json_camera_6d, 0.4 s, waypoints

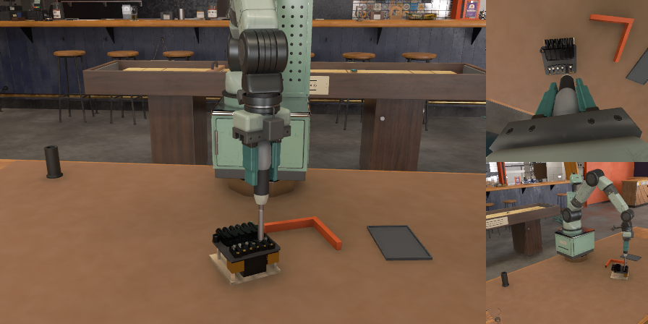R 34 24 876, 0 95 33, 85 -18 50, 35. Camera 502, 0 -95 -32
{"arm": {"position": [0.034, 0.024, 0.876], "rotation": [-0.531, -0.274, 0.802, 0.847, -0.175, 0.501], "gripper": 0.035}}

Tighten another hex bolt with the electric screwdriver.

{"arm": {"position": [0.032, 0.027, 0.876], "rotation": [-0.531, -0.274, 0.802, 0.847, -0.175, 0.501], "gripper": 0.000}}
